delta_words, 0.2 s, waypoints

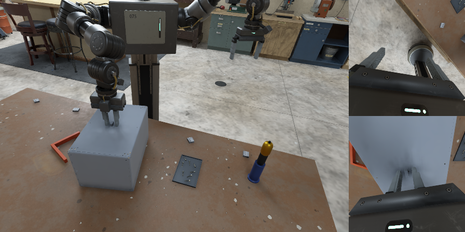R -212 479 605, 0 100 -1, 100 0 -7, 27. L 331 296 895, 0 100 0, -98 0 -20, 110. Base. Camera 678, 3 58 81, 100 -5 0

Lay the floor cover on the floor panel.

R up 13 tipaway 0 open 8 L left 1 B500500500
